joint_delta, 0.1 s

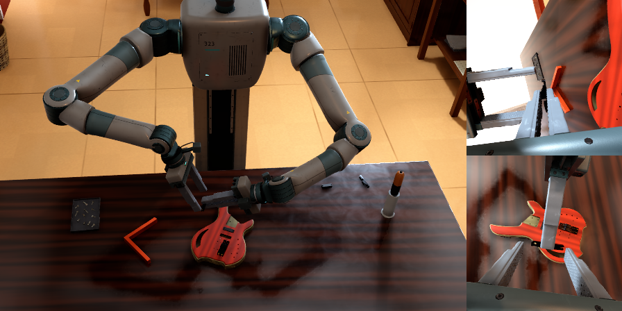R joints 84 46 -93 117 -95 60 -5, 560 -112 172, 11 41 -91, 97 -25 0, 76. L joints 60 27 -74 88 -59 52 -158, 571 -89 160, -22 -88 -42, 10 41 -91, 11. Torso joints 720. Base. Camera 1805 -134 1547, -72 7 -69, 8 100 3

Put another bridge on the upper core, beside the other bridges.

R491492498489492494498500 L500500500500500500500489 B500500500
